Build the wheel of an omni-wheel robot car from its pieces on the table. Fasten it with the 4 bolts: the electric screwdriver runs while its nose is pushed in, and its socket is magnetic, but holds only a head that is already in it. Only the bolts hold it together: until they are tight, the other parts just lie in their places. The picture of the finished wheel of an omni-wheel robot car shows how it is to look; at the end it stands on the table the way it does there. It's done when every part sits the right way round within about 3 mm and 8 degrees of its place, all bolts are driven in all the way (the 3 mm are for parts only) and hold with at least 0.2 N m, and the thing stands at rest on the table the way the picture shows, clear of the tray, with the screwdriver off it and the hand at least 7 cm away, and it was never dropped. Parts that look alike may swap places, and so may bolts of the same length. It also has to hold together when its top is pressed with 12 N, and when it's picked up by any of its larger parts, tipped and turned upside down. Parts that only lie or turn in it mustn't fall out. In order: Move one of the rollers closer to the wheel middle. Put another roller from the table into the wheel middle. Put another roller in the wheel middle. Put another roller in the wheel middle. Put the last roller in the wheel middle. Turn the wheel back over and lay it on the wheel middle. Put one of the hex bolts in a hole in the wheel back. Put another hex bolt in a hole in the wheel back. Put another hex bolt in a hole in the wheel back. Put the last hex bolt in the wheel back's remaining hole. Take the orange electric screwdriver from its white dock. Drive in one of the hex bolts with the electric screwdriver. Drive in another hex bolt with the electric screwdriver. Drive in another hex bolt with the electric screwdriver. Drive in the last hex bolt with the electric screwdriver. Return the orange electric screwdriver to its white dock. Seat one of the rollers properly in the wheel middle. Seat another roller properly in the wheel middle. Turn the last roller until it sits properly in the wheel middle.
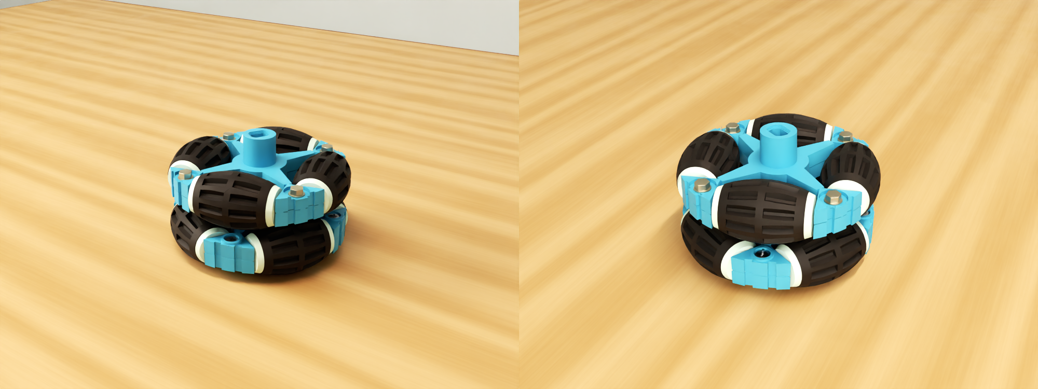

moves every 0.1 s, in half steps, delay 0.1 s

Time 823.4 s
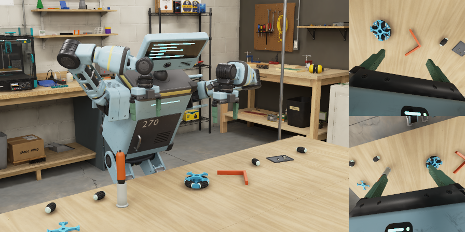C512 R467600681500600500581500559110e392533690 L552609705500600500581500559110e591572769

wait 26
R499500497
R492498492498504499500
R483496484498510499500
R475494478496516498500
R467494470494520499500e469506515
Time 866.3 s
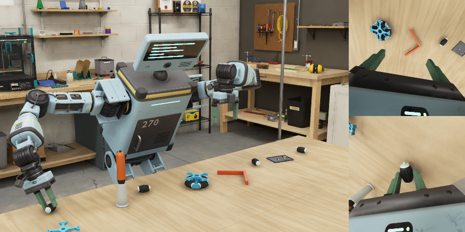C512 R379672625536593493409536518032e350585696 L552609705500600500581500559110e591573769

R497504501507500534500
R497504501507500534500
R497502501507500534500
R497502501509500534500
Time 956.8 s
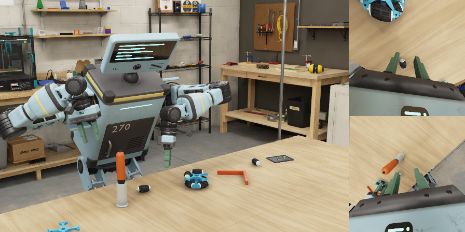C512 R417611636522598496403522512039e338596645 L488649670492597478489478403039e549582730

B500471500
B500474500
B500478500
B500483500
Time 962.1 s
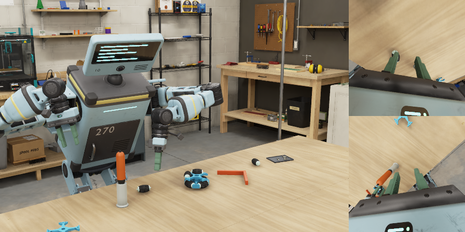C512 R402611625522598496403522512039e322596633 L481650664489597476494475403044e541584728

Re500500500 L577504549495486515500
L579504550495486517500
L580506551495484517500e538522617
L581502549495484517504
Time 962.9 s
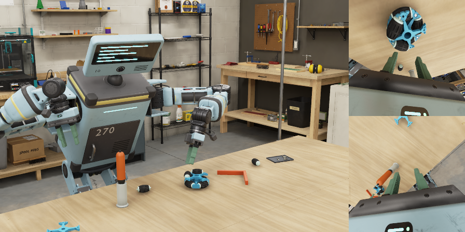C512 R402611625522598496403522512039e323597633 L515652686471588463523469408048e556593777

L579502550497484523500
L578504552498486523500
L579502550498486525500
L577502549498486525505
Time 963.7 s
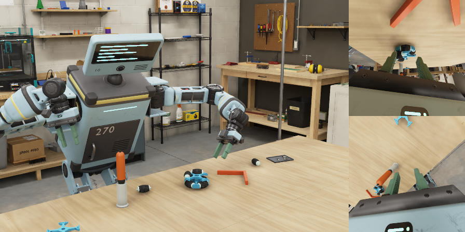C512 R402611625522598496403522512039e323596633 L549653708452572450553479418053e550597806

L579504548499490522500
L579508550501490522500
L576518546502492521500e509506475
L572528545501492518500
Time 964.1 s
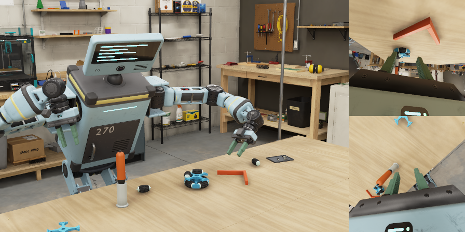C512 R402611625522598496403522512039e323596633 L567653720444563445563489423053e550599807

L562536538501494513500
L547544532501496512500
L533542523502496510500
L524538515501496507500
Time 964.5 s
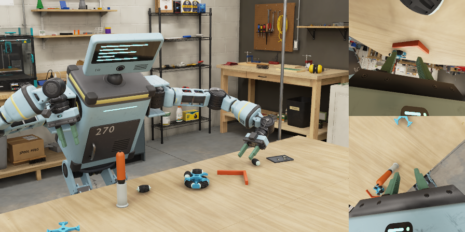C512 R402611625522598496403522512039e322596633 L580661729440556443567497426053e553603798

L512526507
hold
L500502500502500501500
L500500500
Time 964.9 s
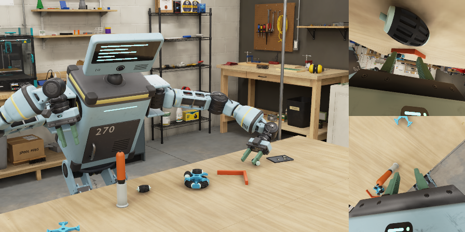C512 R402611625522598496403522512039e322596633 L584666731439554442568499427053e553606794

hold
hold
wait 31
L501498503499502497500
L505494504499508488500
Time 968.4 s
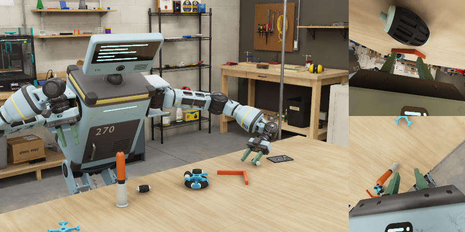C512 R402611625522598496403522512039e322596633 L584666731439554442568500427053e553606793

L506488507499514478500
L506484511497522468500
L511484516497530462500
L512484518500538456500
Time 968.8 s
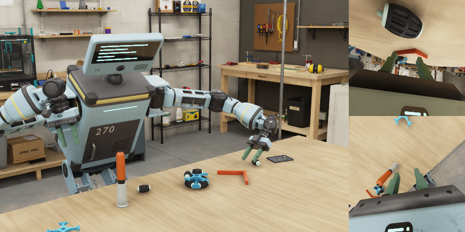C512 R402611625522598496403522512039e322596633 L585664732442563448559489420053e553603796

L513484519499544454500
L515484522500548454500
L516486524504550456500
L516490524505552459500
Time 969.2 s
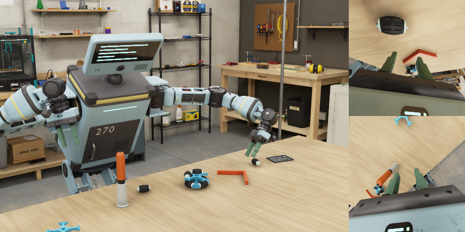C512 R402611625522598496403522512039e322596633 L588661737453581465524474407053e552598800

L517492525507552464500
L518494528509556465500
L517496525512556468500e499486502
Re500500500 L517498525515556472500
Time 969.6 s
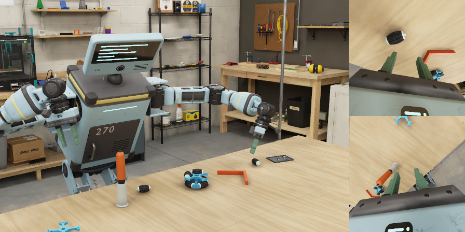C512 R402611625522598496403522512039e322596633 L592658742469594486476478405053e552596802

L517500527518560475500
L518502530520560478500
L521498527522558479500e501490498
L519502526525558483500
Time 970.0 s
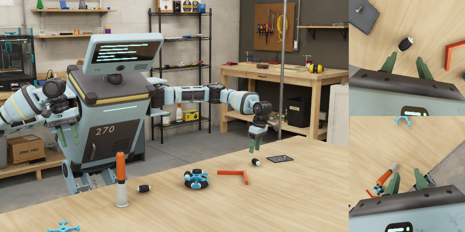C512 R402611625522598496403522512039e322596633 L596658748487599509434498424053e552595802

L517502525528558486500
L517504525531558490500
L519506526533558490500
L517508527536556494500
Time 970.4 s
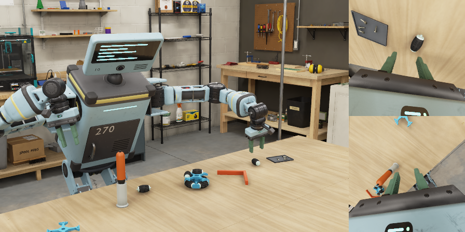C512 R402611625522598496403522512039e322596633 L600658753507595530409519463053e552594801

L517508525538552497500
L516510522542550499500
L517512521543550501500e506500481
L516514522546548505500
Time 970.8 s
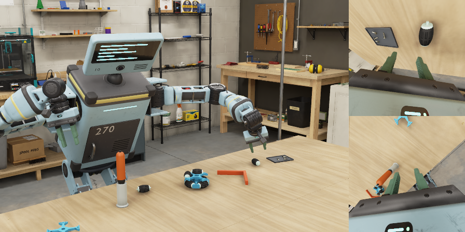C512 R402611625522598496403522512039e322596633 L603661759527583550404525509053e553595798

L515514520546542505500
L512516518541536505500
L511516516537530505500
L509514510531522505500
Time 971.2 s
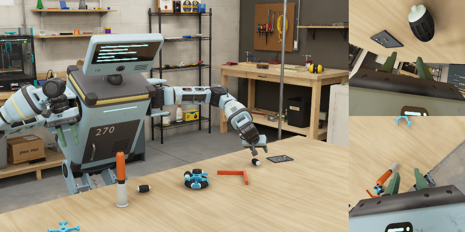C512 R402611625522598496403522512039e323597633 L606664763543565563413511547053e554596794

L506512507523514503500
L503508503513508501500
L501502503
hold
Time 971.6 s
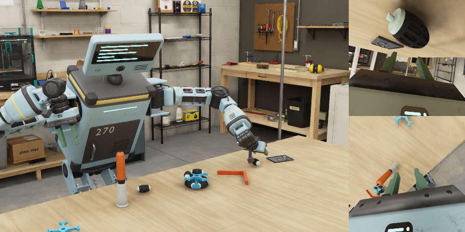C512 R402611625522598496403522512039e323597633 L608667765549554568419500559053e555598791

hold
hold
hold
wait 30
L498494499495496502500
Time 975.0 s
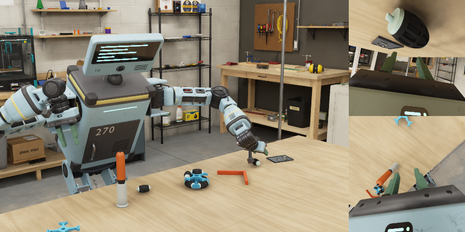C512 R402611625522598496403522512039e323597633 L608667765549554568419500559053e555598791

L498484499487492505500
L497480497474486508500
L495486491467480512500
L492490483460472515500
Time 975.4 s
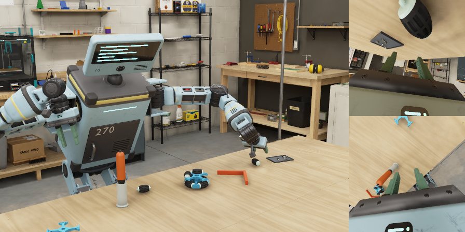C512 R402611625522598496403522512039e323597633 L607664764541566563414504552053e554597794

L491496476457468518500
L492500474454464519500
L490502474455462522500
L489504471458458525500
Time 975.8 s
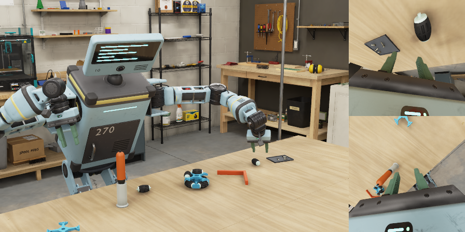C512 R402611625522598496403522512039e323597633 L605663759516588545404504527053e553595797

L490506469460458526500
L490510469464458528500
L487510470465458530500
L486512472468460532500e503506484
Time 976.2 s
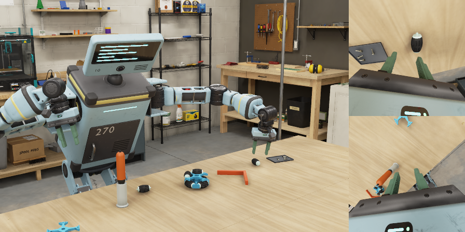C512 R402611625522598496403522512039e323597633 L603664752486597518401487495053e554596796

L484514476473462532500
L485514480476468529500
L486516487482474525500
L487520490489484515500
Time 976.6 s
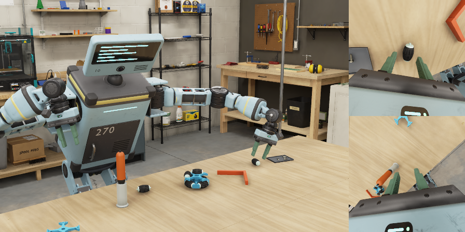C512 R402611625522598496403522512039e323597633 L600667748463592491411462474053e555598792

L487524494495494507493
L489520500
L494514499500500500494
L498510499
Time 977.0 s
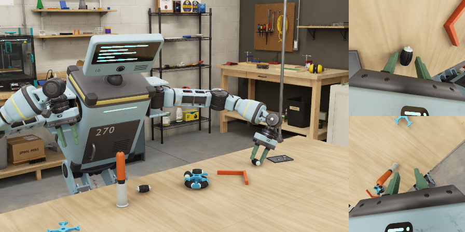C512 R402611625522598496403522512039e323597633 L598671746459590486415456471042e554601791

L498506499501500498460
L498502499500500500460
L500500500500502500490
L500500500500502500490
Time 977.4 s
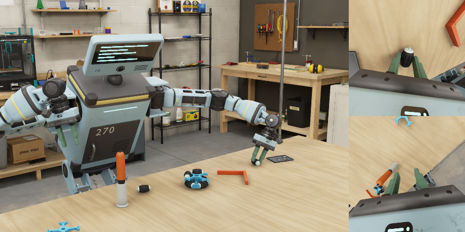C512 R402611625522598496403522512039e323597633 L597672746459590486415457471032e554601792

L500500500500500500490
hold
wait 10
L500500500505500489500
L500500500509500475500
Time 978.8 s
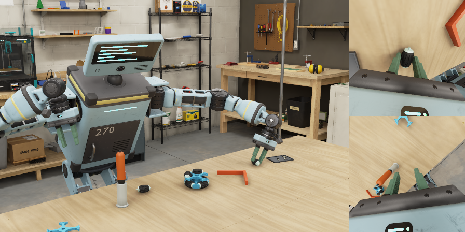C512 R402611625522598496403522512039e323597633 L597672746460591487414458471032e554601792

L500502500510500467500
L502502501511500465500
L502502501511500465500
L502502501511500465500
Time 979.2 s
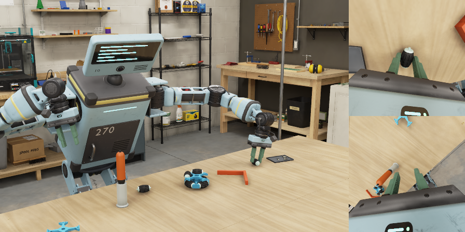C512 R402611625522598496403522512039e323597633 L597672746484599495406483469032e552598801

L504502502511500465500
L503502503511500465500
L501502503511500465500
L500502500511500465500
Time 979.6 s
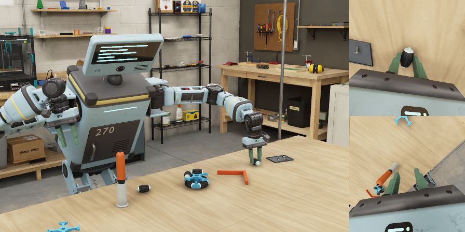C512 R402611625522598496403522512039e323597633 L598672747511599504406512469032e550597807

L502502501511500465500
L502502501512500468500
L502502501509498474500
L502502501506500481515
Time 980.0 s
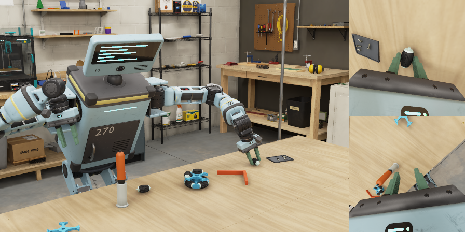C512 R402611625522598496403522512039e323597633 L597672746536592512412538471032e549598809

L502502501504500491508
hold
L502500501500500500500
L500500500
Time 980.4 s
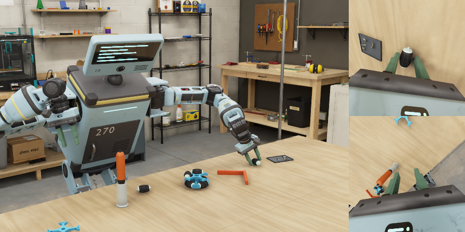C512 R402611625522598496403522512039e323597633 L598672747542590514415544471040e550598808

hold
hold
hold
hold
hold
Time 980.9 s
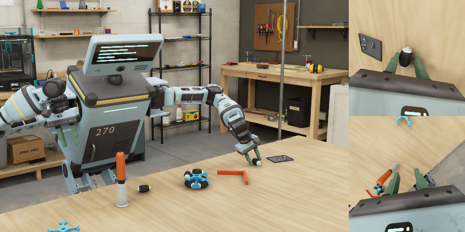C512 R402611625522598496403522512039e323597633 L598672747542590514415544471040e549598808

hold
hold
hold
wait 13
L500500500497500507500
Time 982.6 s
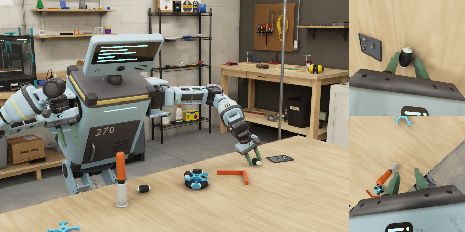C512 R402611625522598496403522512039e323597633 L598672747542590514415544471040e549598808

L501500503493500521500
L501500503490500533500
L499500502488500536500
L498500499489500535500e503492493
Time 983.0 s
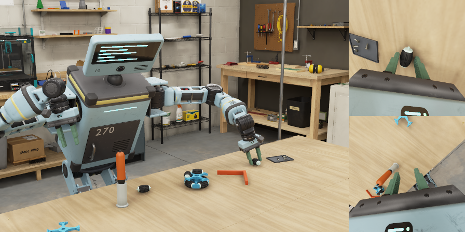C512 R402611625522598496403522512039e323597633 L598672747525596509409527469040e549598809

L498500499489500535500
L501500498489500535500
L500502500489500535500
L500500500487500534500
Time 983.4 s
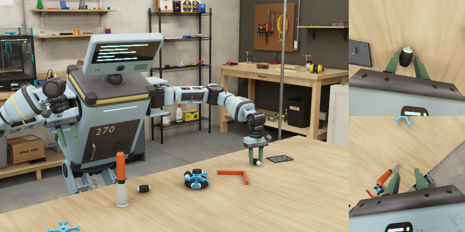C512 R402611625522598496403522512039e323596633 L598672747499600500405499468040e550597806

L499500502487500534500
L498500499489500535500
L498500499489500535500
L498500499491500531500
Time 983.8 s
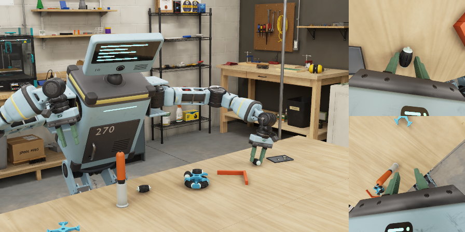C512 R402611625522598496403522512039e323596633 L598672747472596491409471470040e553599800

L500500500495500522500
L500500500497500512500
hold
hold
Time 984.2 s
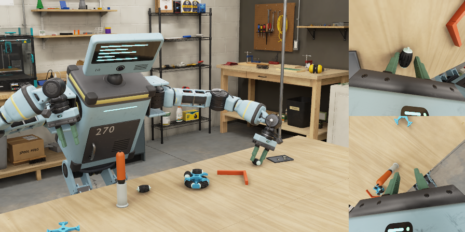C512 R402611625522598496403522512039e323596633 L598672747459590486414457471040e554602792

L500500500500500500460
hold
hold
hold
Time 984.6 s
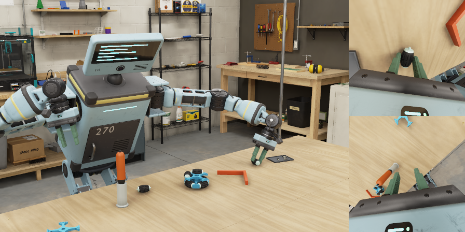C512 R402611625522598496403522512039e323596633 L597672747459590486414457471032e554602792

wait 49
L500490500
L501472498500502500500
L494450493
L484436486500506500500e498470519
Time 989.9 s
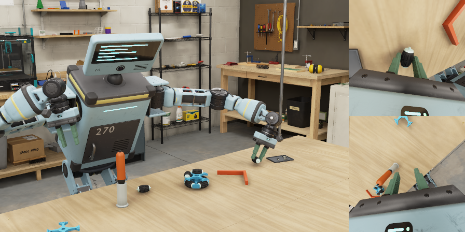C512 R402611625522598496403522512039e323596633 L597668746459590487414457472032e554601792

Re500500500 L469438471501508498500
L449450451501510498500e496482514
L435466439500512500500
L428488435502512501500
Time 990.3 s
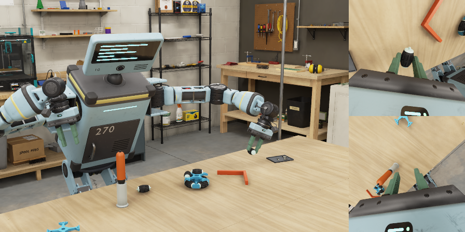C512 R402611625522598496403522512039e323596633 L589656738460591490412459478032e554595796

L427494428500514500500
L426500430500516500500
L426500430500514500500e507494470
Re500500500 L426498430501514498500
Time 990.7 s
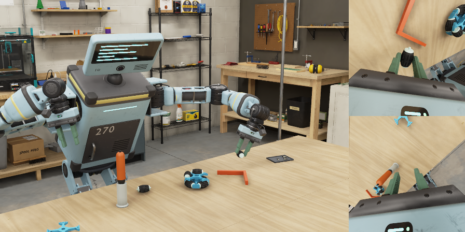C512 R402611625522598496403522512039e323596633 L572655723459591495410459487032e554595793

L426498430501516498500
L427498428500516500500
L427502428500514500500
L428500429500514500500
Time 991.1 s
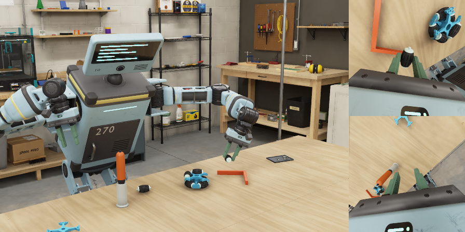C512 R402611625522598496403522512039e323596633 L556655707460592500408460497032e556593783

L429502432500514500500
L428502429500512500500
L431502434500510500500
L442506444500508500500
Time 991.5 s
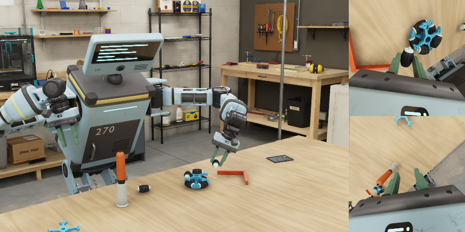C512 R402611625522598496403522512039e323596633 L540655691461592505408460506032e556594768

L454512456499506502500e491500450
L465516465499506502500
L479514478
L491506492
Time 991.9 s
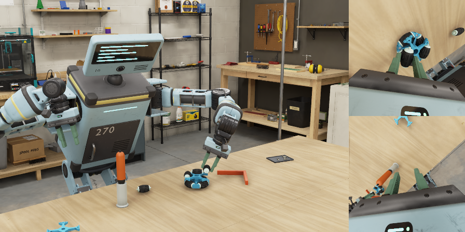C512 R402611625522598496403522512039e323597633 L531658682460591507409460511032e554595756

hold
L500500500
hold
hold
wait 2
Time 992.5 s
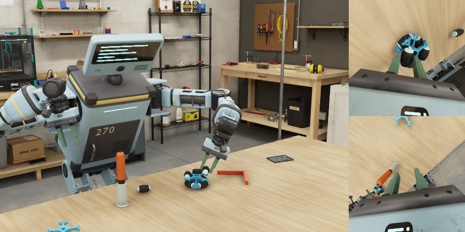C512 R402611625522598496403522512039e323597633 L530658681460592507409460511032e554595755

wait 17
L500502500
L500504500
L502508501499498497500
L502510501
L499510502
